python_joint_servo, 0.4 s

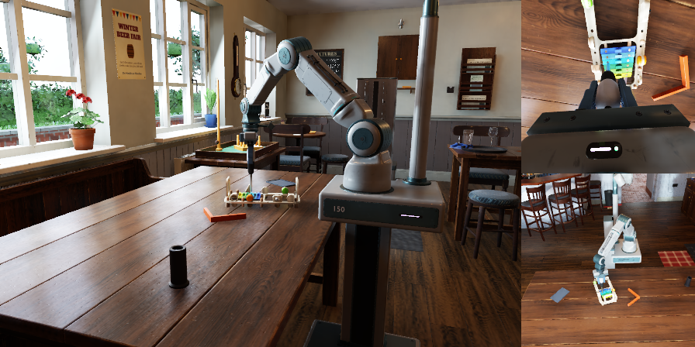R joints 104 41 -21 90 18 53 -59, -210 -497 178, 1 0 -100, 95 30 1, 34. Torso joints 529. Base. Camera 1313 99 444, -92 -33 -19, -34 94 0
arm.servo_j([1.823, 0.712, -0.369, 1.563, 0.309, 0.928, -1.035])
arm.gripper.move(0.034)
torso.move(0.529)
base.move(0.000, 0.000, 0.000)

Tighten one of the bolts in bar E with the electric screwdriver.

arm.servo_j([1.828, 0.713, -0.367, 1.575, 0.311, 0.916, -1.043])
arm.gripper.move(0.000)
